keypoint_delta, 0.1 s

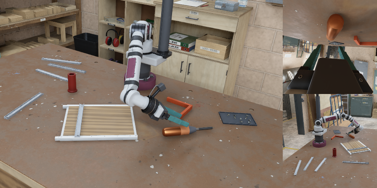R 196 618 998, 85 48 22, -27 5 96, 60. Camera 690, 3 46 89, 100 -6 0

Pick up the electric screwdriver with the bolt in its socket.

R496512499501500497506493499
